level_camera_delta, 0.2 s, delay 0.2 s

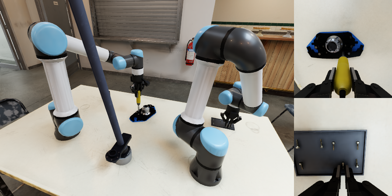R 553 651 836, 0 100 0, 93 0 -36, 8. L -56 499 977, 1 100 1, -63 1 -77, 29. Camera 682, 0 48 88, 100 -1 0

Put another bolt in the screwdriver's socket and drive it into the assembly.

R500504500500500500501 L500504500500500500491
